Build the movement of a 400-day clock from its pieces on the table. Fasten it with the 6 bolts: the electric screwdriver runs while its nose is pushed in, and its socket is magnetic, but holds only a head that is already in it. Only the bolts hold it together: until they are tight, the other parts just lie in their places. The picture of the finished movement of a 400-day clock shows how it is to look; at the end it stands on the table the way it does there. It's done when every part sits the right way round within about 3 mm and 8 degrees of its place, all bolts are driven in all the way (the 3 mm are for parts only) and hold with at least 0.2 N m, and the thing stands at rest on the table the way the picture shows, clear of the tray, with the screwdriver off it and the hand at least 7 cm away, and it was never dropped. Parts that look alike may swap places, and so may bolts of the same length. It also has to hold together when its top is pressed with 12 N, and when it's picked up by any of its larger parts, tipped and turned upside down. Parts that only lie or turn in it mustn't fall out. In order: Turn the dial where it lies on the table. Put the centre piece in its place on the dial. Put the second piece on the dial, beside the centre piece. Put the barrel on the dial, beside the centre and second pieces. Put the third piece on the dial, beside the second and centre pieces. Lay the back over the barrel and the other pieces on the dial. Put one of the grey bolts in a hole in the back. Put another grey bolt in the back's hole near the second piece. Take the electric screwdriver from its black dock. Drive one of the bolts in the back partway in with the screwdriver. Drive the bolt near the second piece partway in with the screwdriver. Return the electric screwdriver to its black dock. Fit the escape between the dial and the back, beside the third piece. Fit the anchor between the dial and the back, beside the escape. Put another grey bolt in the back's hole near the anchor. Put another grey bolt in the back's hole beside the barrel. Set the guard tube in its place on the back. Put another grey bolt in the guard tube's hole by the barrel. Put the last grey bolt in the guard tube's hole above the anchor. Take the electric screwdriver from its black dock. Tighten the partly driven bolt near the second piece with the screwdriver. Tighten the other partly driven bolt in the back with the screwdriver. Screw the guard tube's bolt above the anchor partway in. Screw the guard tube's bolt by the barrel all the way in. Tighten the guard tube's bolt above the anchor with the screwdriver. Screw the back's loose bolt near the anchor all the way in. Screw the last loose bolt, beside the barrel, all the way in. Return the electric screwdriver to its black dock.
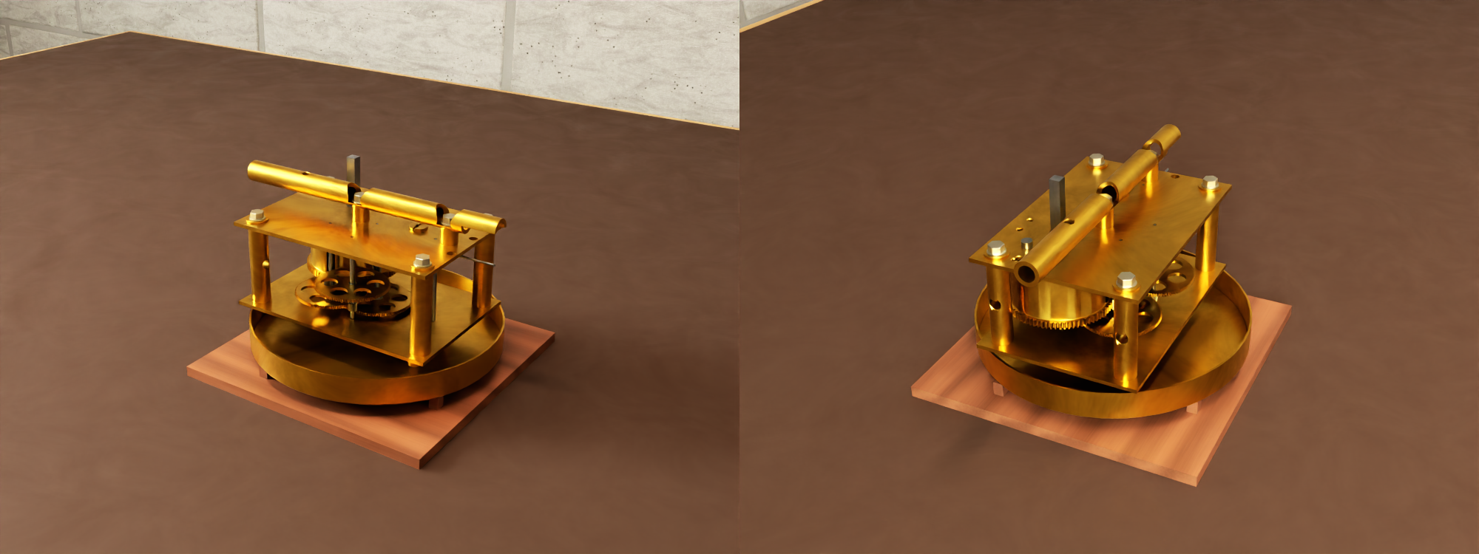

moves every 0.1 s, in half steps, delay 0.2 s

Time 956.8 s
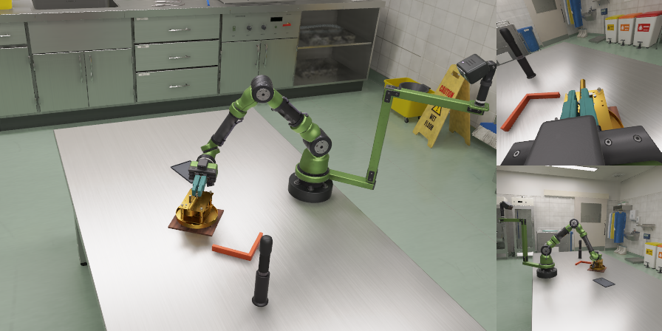C529 R472738619486522403401501515008e522660667

hold
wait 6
R501500499
hold
hold
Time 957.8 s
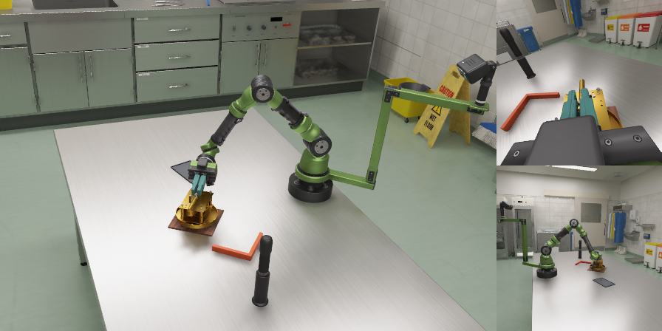C529 R472738620486522403401501515008e522660667

hold
hold
hold
Re499500510
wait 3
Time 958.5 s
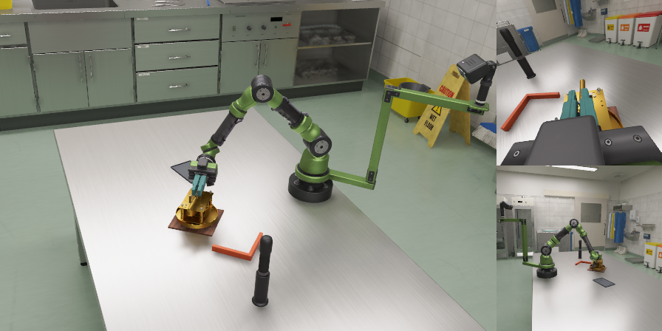C529 R472738620486522403401501515008e522660668

hold
R499500501
hold
hold
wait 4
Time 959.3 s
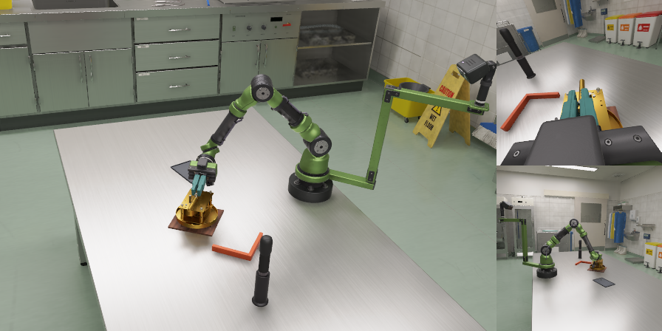C529 R472738620486522403401501515008e522660669

hold
R501500499
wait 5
Re497500511
hold
hold
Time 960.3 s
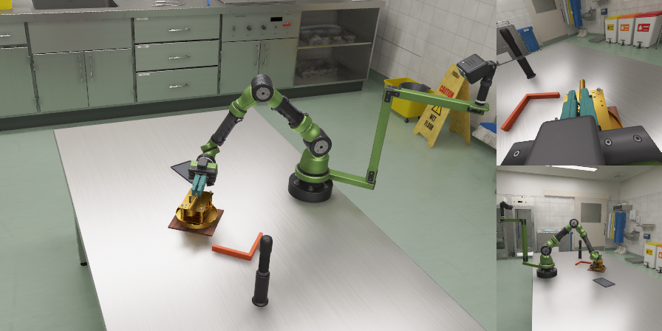C529 R472738620486522403401501515008e522660669

hold
R500502500
hold
R500502500
R500502500
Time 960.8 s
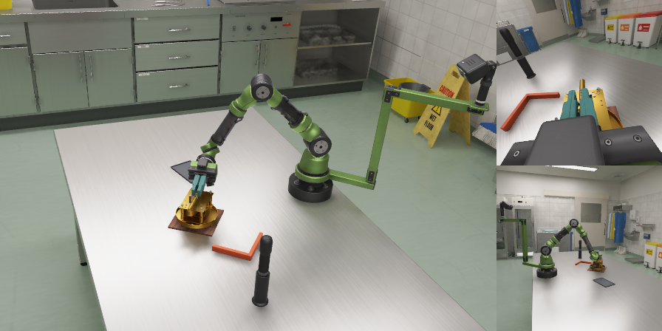C529 R472738620486522403401501515008e522660670

hold
R500502500
hold
hold
hold
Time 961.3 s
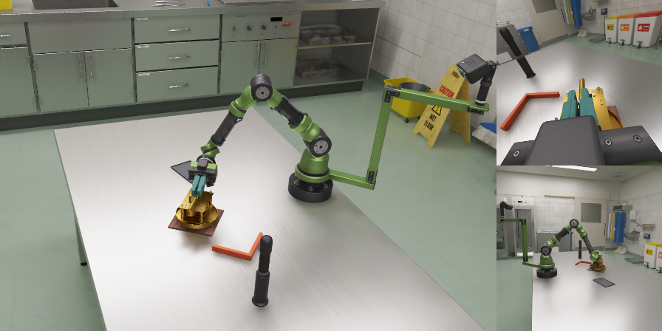C529 R472738620486522403401501515008e522660670

Re500498514
hold
hold
hold
hold
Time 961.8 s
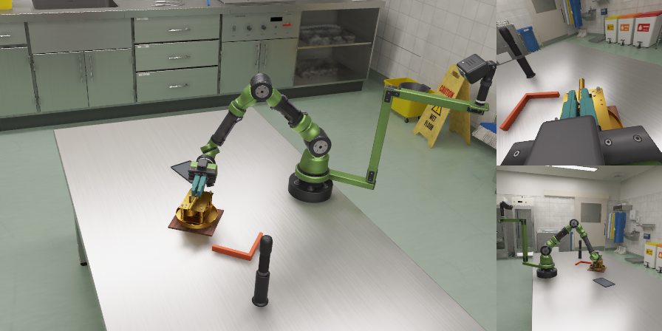C529 R472738620486522403401501515008e521660672

R500502500
hold
R500502500
hold
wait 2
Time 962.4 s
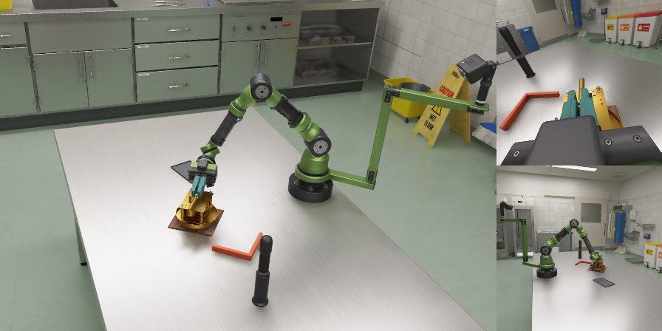C529 R472739620486522403401501515008e521660672

hold
hold
hold
R500500500500500500508
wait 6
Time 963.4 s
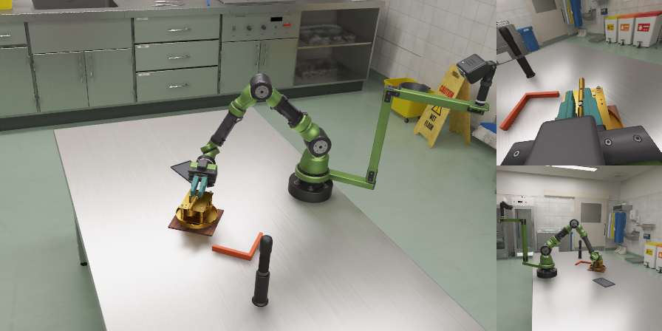C529 R472739620486522403401501515016e521661672

hold
hold
hold
hold
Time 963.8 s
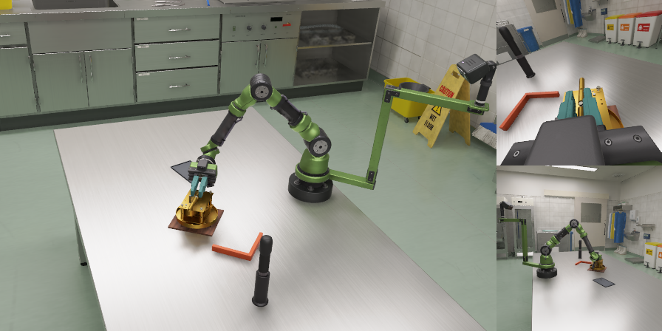C529 R472739620486522403401501515016e521661672

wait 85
R500496500
R501486501
R503476506
R503468508501500499500e521480490
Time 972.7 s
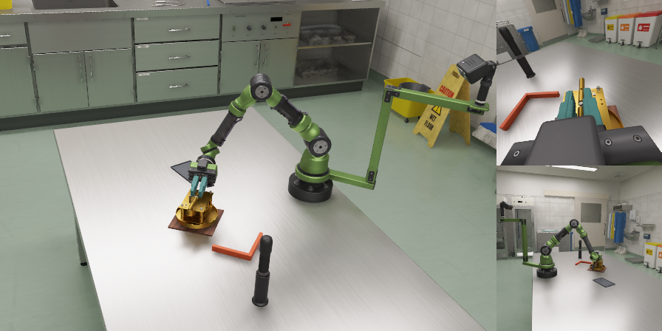C529 R472738620486522403401501515016e521660672

R501466516508496500500e528476477
R503468528523492500500
R501474547535488502500
R498486564547486502500
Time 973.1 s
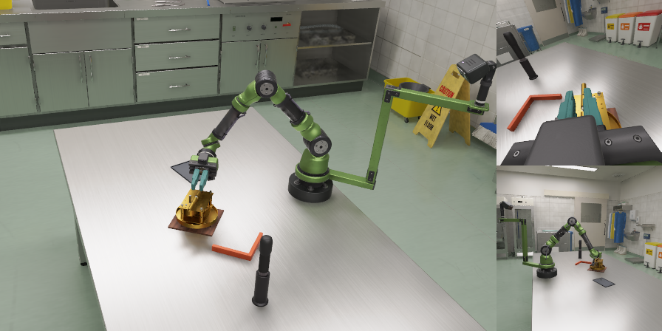C529 R472732622487525404401501514016e526656670

R498500578552484502497
R500510585554484503500
R500518591554484503500
R494526596554486503500
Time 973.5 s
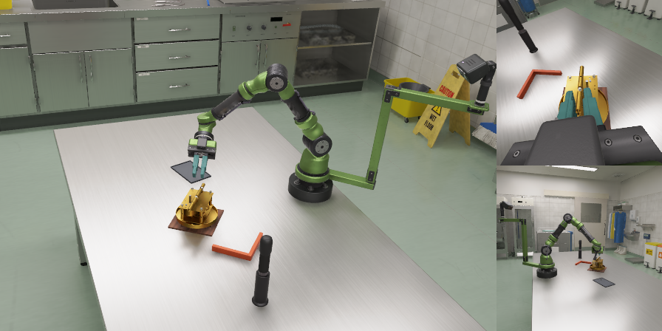C529 R472729635496554416400497503016e534650669

R491534599552486504500
R488540596549486504500
R487542595548488503500
R487544595548488503500
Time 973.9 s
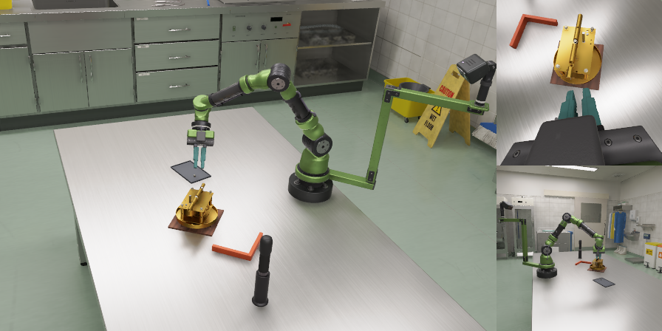C529 R471734656501583444401495491013e535650667

R486548593547488504503
R487554592545488506500
R490560581538490504500
R490564561530492504497
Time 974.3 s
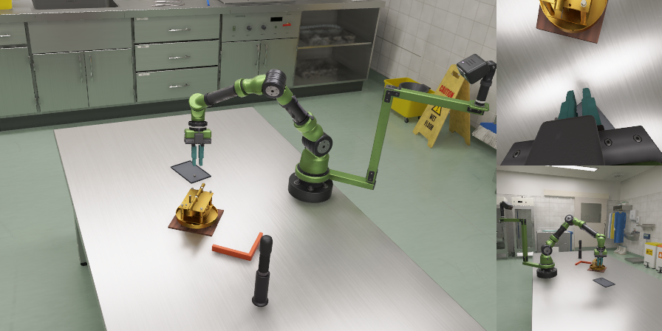C529 R468743677503597476402498480013e531654662

R490560535520494503500
R493548513510498501500
R496532501
hold
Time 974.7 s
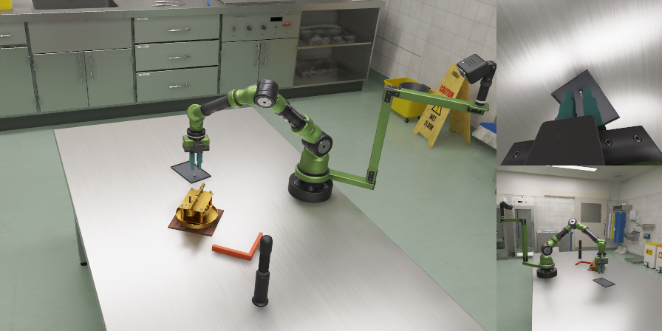C529 R466756690501600499403500474016e525661657

hold
hold
hold
hold
R500500500500500500503
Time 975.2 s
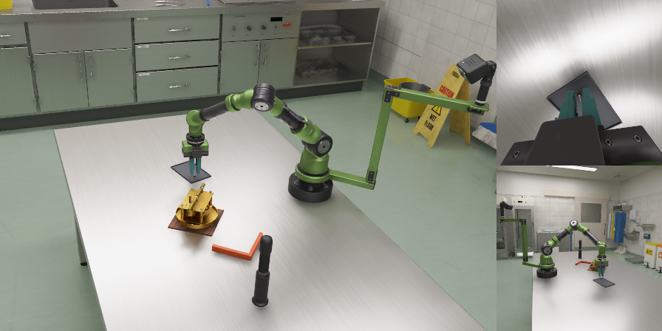C529 R465760690500600500403500474013e523664656

hold
hold
hold
R500500500500500500497
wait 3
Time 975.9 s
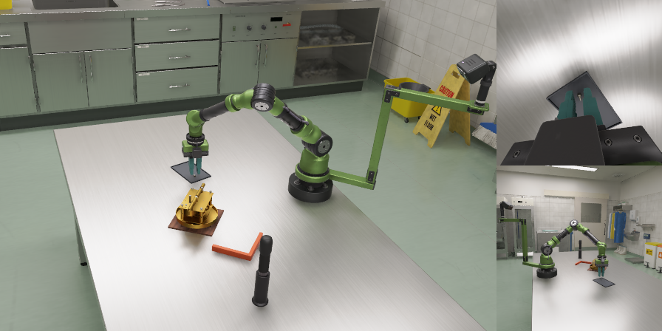C529 R465760690500600500403500474016e523664656

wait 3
R500500500500500500503
hold
hold
R500500500500500500497
hold
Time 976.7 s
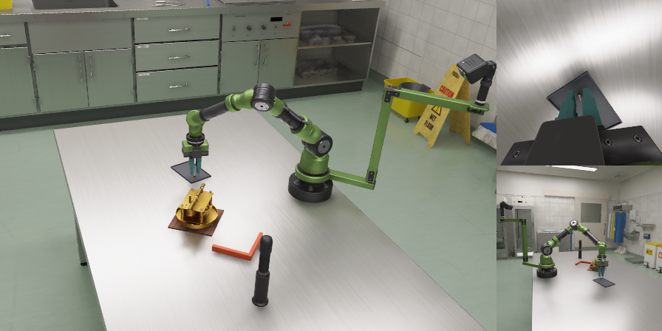C529 R465760690500600500403500474016e523664656

hold
hold
hold
hold
hold
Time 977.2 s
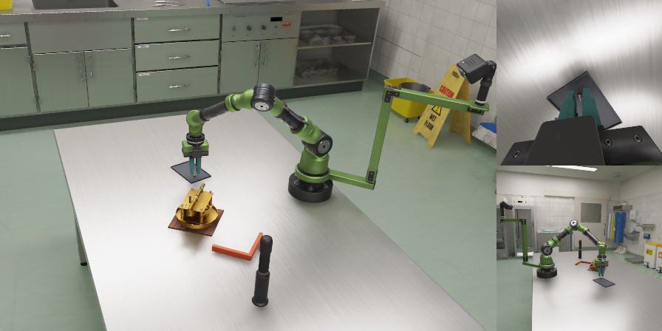C529 R465760690500600500403500474013e523664656

hold
R500500500500500500503
hold
hold
hold
R500500500500500500497
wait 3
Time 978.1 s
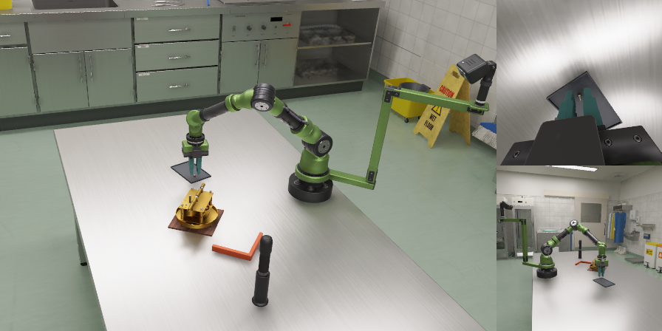C529 R465760690500600500403500474016e523664656

hold
hold
hold
R500500500500500500503
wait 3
R500500500500500500503
R500500500500500500497
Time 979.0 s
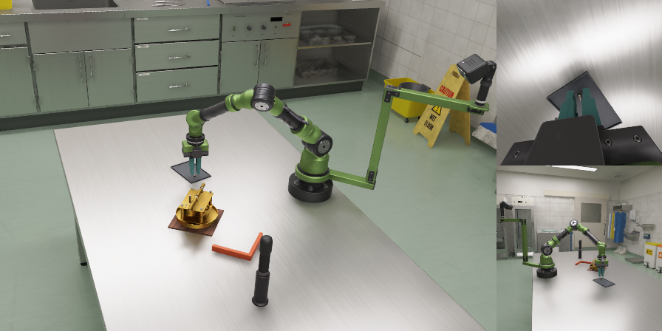C529 R465760690500600500403500474016e523664656

R500502500
R501510501
R504518501500502500500
R501522501
R500522500
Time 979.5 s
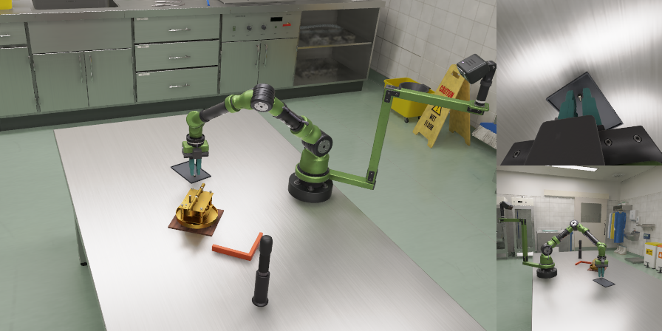C529 R465762691500600500403500474013e523664656

R500518500
R501512501
R501506501500500500503
hold
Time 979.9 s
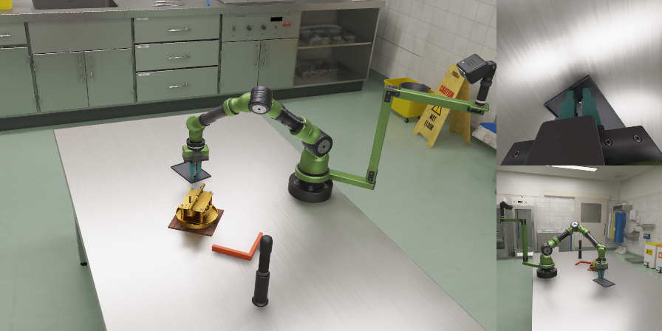C529 R466766691500600500403500475013e521666656

hold
hold
R503504500501500499497
hold
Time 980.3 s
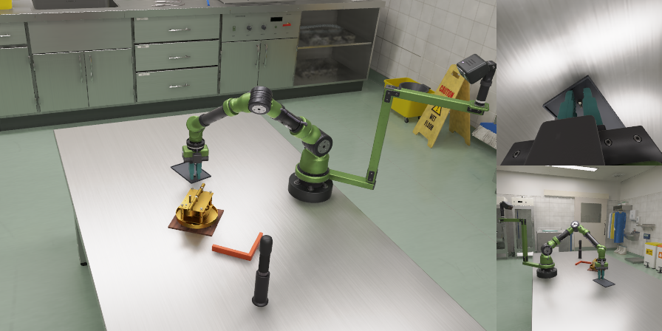C529 R465766691500600500403500475016e521666656

R503504500500500500500
hold
hold
hold
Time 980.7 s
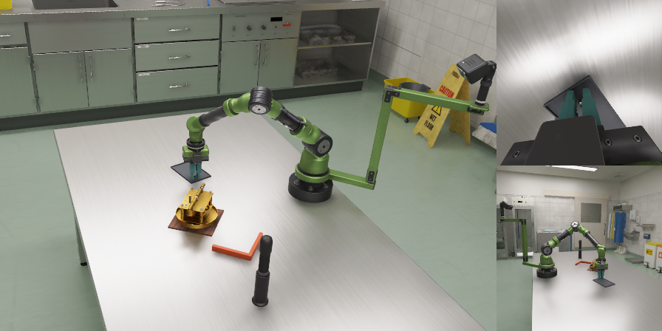C529 R466766691500600500403500475013e521666656

hold
hold
R500504500500500500503
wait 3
R503504500500500500497
R503506500
hold
hold
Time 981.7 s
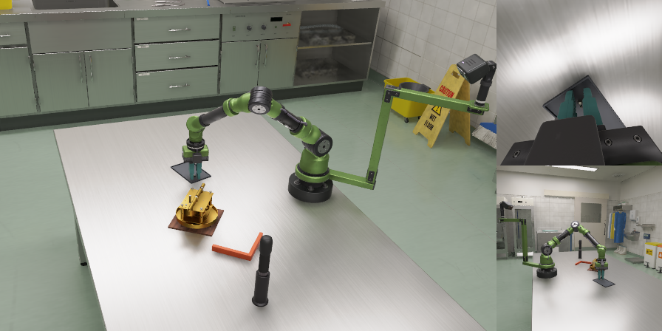C529 R465766691500600500403500475016e521666656

hold
R500506500
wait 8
Re497518477
hold
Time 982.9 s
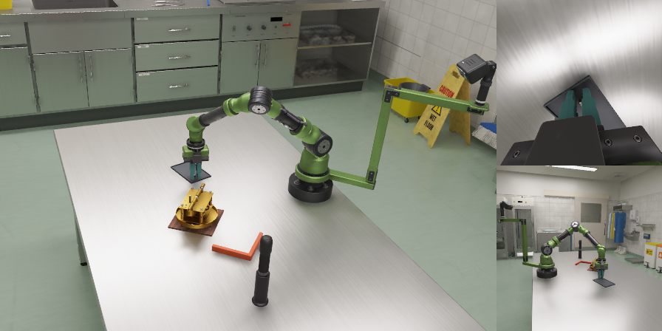C529 R466766691500600500403500475013e521666656

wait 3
R500508500
R500510500
hold
R500510500
hold
